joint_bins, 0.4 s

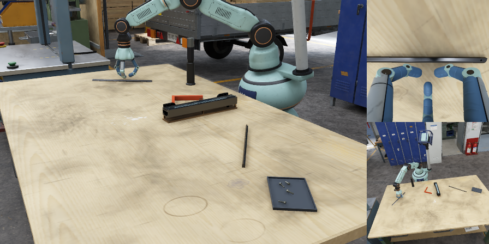R joints 28 48 60 6 62 -147, 550 -304 28, 1 0 -100, -45 89 -1, 28, tips 0 -22 133, 19 11 133, -18 11 132. Torso joints 155. Base. Camera 1154 1549 489, -42 -84 -34, -89 45 -1

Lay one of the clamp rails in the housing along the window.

129 129 127 128 128 126 60 128 125 128 131 129 128 126 129 128 128 128 128 128
